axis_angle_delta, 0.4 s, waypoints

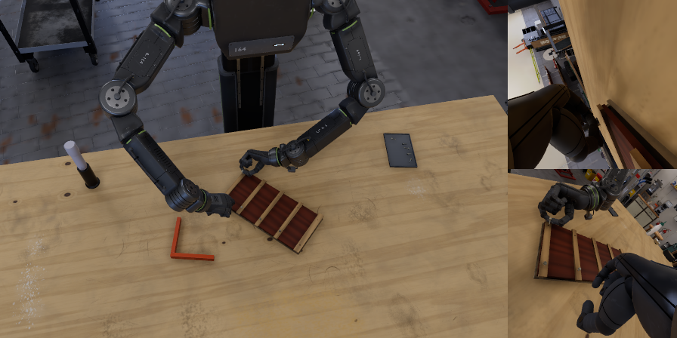R 487 -192 82, 0 0 -100, -15 99 0, 12, tips 14 22 90, 14 56 92, 5 36 62, -8 34 55, -18 33 50. L 329 -100 35, 41 -81 -42, 90 43 5, 0, tips 14 -33 90, 16 -43 92, 5 -37 59, -8 -34 52, -18 -33 48. Base. Camera 1073 -206 1200, -54 11 -84, 18 98 1

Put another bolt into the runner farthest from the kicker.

right position: 0.0 0.0 -0.5; thumb: 0.0 0.0 0.0; index: 0.1 0.1 0.0; middle: 0.0 0.0 0.0; ring: 0.0 0.0 0.0; little: 0.0 0.0 0.0
left position: 0.0 0.0 -0.5; thumb: 0.0 -0.1 0.0; index: 0.0 0.1 -0.1; middle: 0.0 0.0 0.0; little: 0.0 0.0 0.0
base: 0.0 0.0 0.0
